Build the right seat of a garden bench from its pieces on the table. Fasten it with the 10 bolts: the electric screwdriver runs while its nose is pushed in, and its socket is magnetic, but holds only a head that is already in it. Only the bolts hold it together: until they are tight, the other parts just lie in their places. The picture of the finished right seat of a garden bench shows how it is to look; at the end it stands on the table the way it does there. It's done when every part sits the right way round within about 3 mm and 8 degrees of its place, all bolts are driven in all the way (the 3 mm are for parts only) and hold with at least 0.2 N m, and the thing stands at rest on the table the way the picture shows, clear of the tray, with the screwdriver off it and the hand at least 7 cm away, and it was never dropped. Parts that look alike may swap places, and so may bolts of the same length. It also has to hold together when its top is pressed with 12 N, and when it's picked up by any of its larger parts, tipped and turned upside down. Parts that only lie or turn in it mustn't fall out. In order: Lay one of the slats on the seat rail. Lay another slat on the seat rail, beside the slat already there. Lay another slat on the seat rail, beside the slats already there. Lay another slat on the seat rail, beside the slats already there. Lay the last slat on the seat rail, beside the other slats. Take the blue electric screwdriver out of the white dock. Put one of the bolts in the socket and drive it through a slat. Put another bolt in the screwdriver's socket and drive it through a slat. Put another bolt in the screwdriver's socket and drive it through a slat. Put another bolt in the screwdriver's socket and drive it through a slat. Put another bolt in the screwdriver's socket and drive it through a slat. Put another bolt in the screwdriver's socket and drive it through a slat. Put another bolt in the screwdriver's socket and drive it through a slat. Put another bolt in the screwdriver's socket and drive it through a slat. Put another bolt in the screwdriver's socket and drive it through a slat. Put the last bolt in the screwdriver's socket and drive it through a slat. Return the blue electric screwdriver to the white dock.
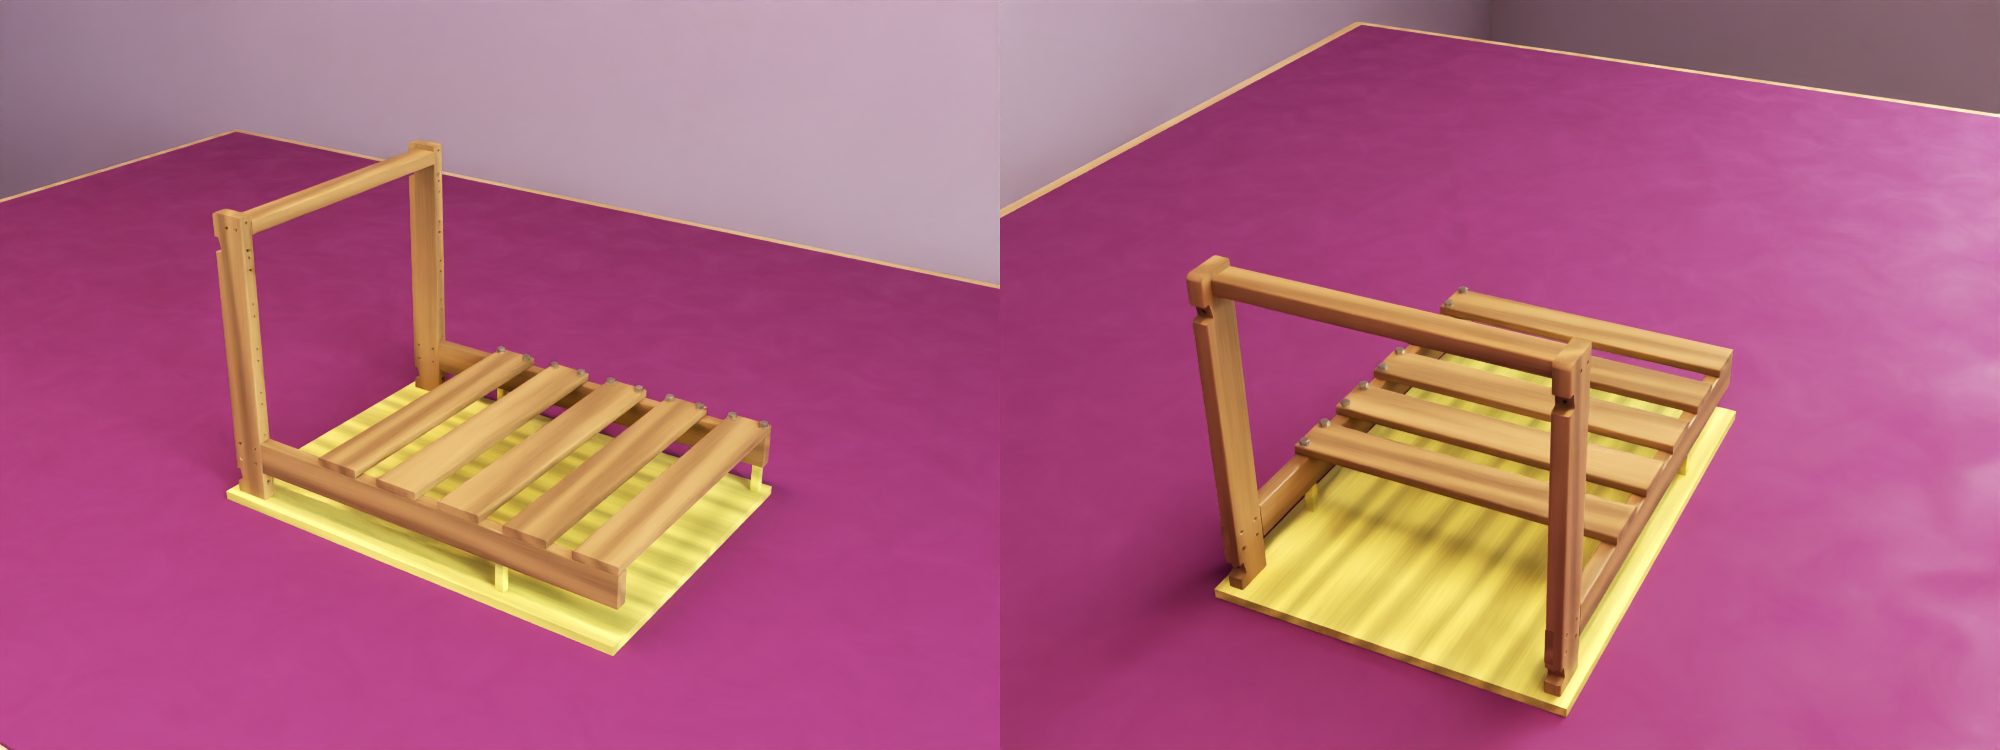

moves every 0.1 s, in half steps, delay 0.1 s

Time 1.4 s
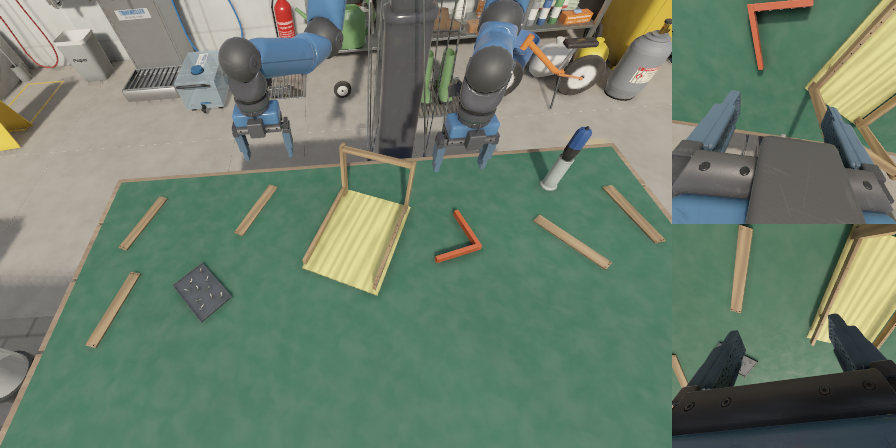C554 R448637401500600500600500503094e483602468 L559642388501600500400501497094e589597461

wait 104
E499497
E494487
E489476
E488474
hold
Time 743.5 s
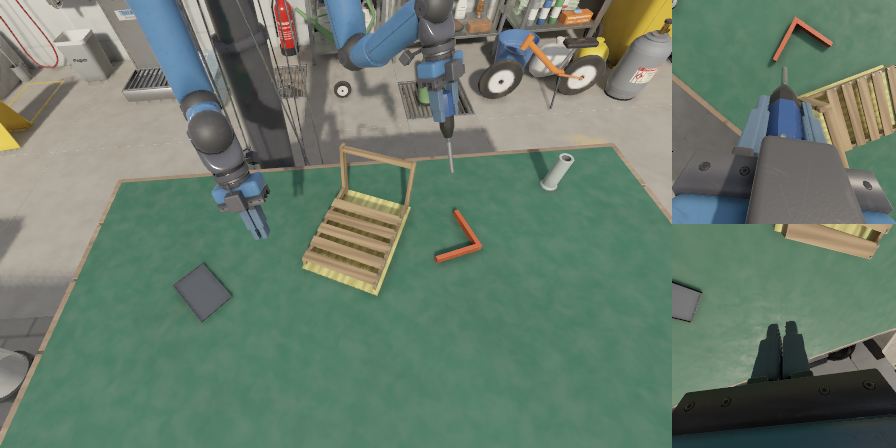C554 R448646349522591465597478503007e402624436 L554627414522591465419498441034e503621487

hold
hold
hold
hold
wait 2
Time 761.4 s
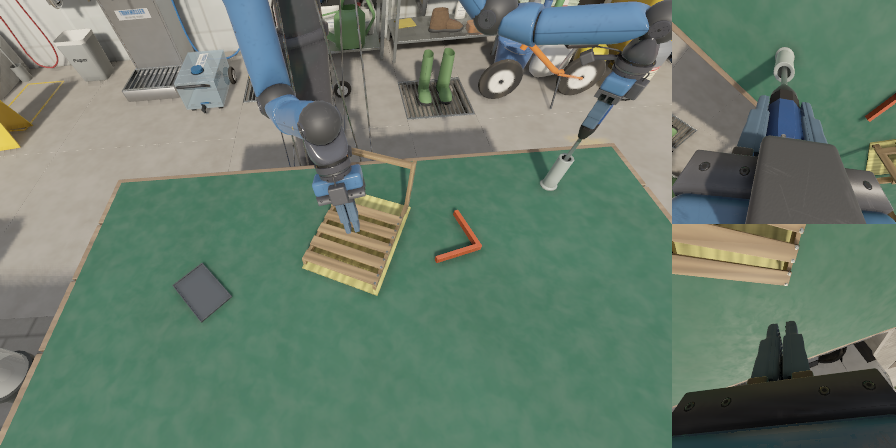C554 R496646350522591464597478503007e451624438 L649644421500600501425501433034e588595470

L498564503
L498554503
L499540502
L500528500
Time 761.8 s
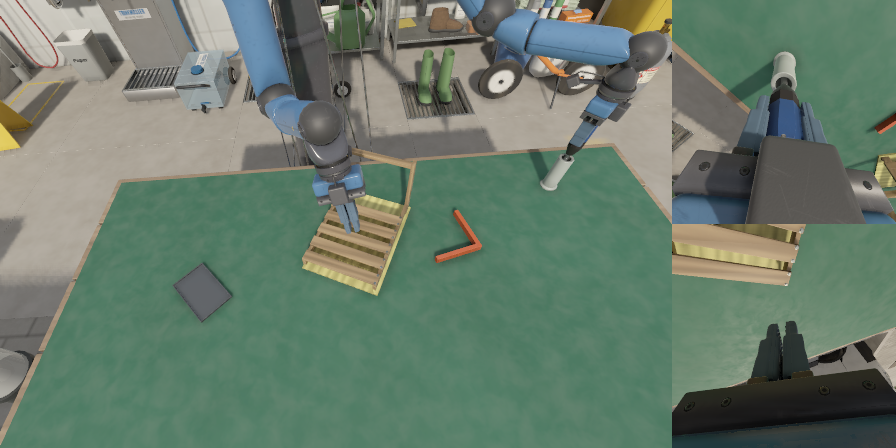C554 R496646350522591464597478503007e451624438 L649658421499600501425501434034e587596471

L500520500
L500514500
L500510500
L500504500
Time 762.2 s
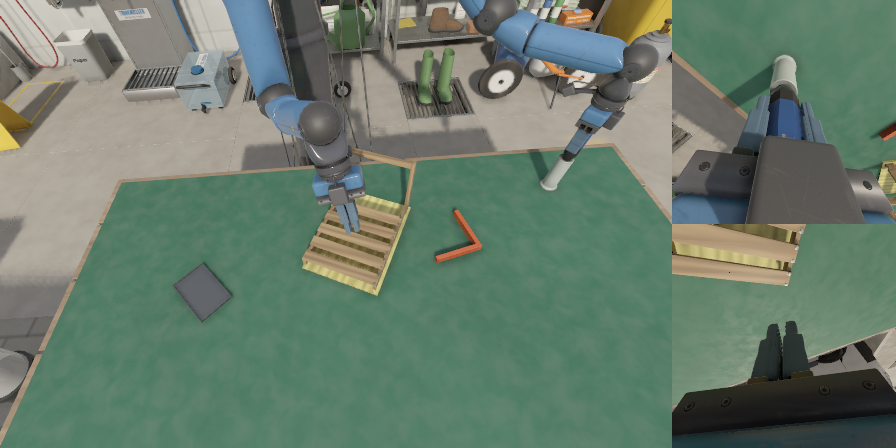C554 R496646350522591464597478503007e451624438 L649663421500600502425501434034e587595470

L498500499
hold
hold
hold
R500500500500500500540 L499500497499500502522
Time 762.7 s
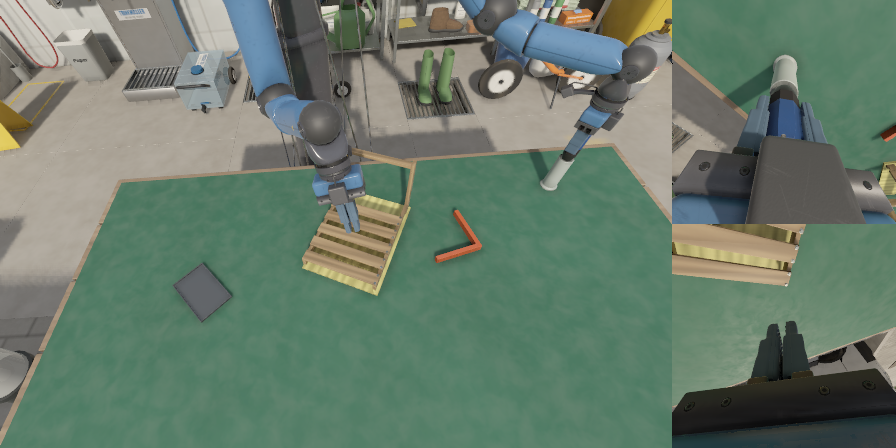C554 R497646350522591464597478503007e451624438 L649664421500600502425501434034e587595470

R500500500500500500540
R500500500500500500540
R498500499500500500540
R500500500500500500526
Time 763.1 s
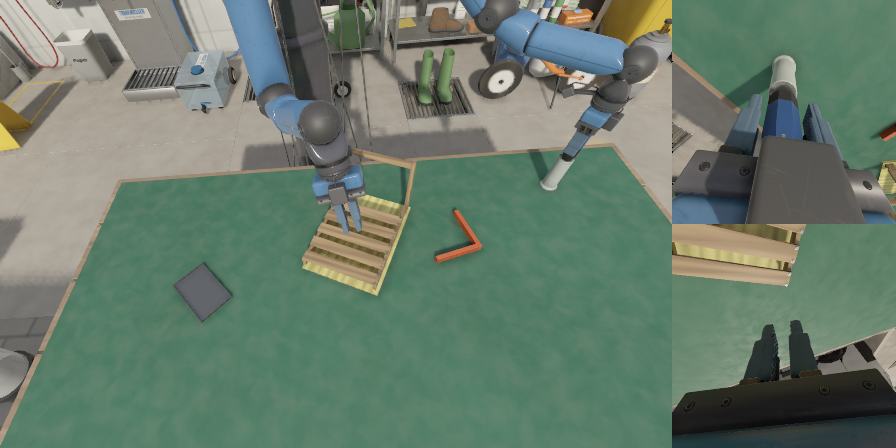C554 R496646350522591464597478503024e451624438 L649664421499600501425500434056e588594470

hold
R499498502
hold
L499498502
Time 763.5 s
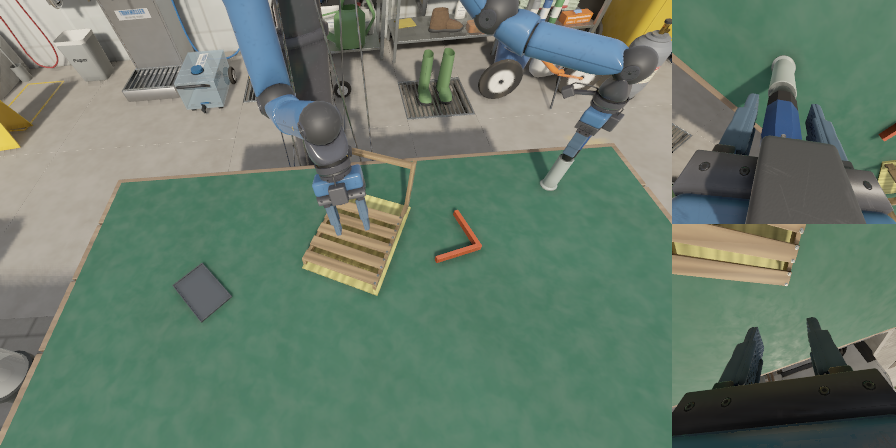C554 R496646350522591464597478503050e451624438 L649664421499600501425500434056e588594470

L500490500
L500480500
L501462498
L500446500
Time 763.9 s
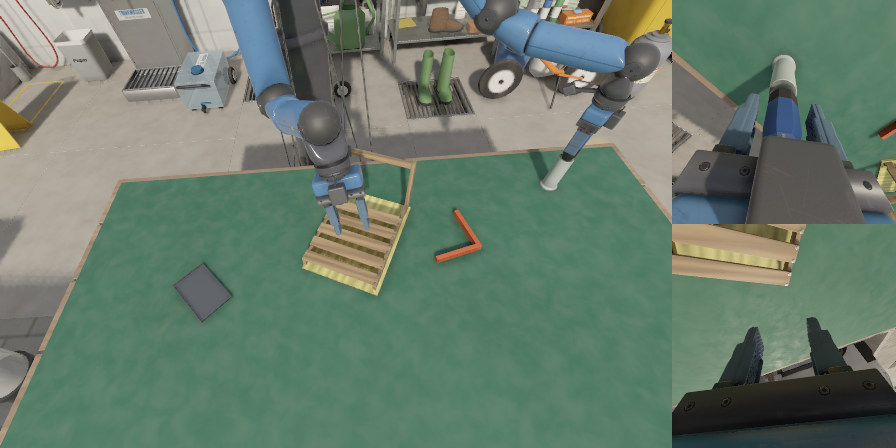C554 R496646350522591464597478503050e451624438 L649662421499600501425500434056e588595470

L500430500
L500424500
L502430501
L502442501
